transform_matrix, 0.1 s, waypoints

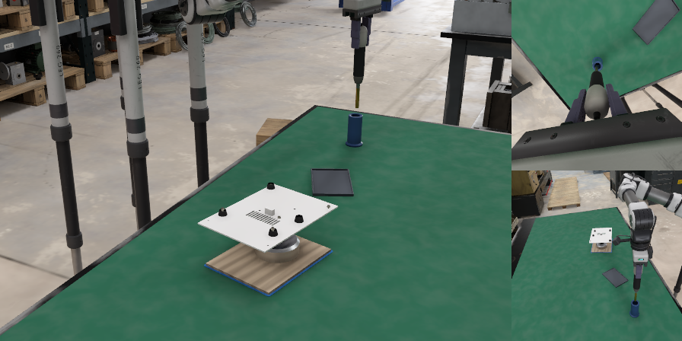R 599 197 287, 0 0 -100, -24 -97 0, 34. Base. Camera 1157 -1436 670, -43 81 -40, 88 47 -1
matrix: 0.970 -0.244 -0.005 0.599 -0.244 -0.970 0.002 0.197 -0.005 0.000 -1.000 0.287; gripper: 0.034
base: 0.000 0.000 0.000

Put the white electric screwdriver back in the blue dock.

matrix: 0.970 -0.244 -0.005 0.599 -0.244 -0.970 0.001 0.198 -0.005 0.000 -1.000 0.241; gripper: 0.000
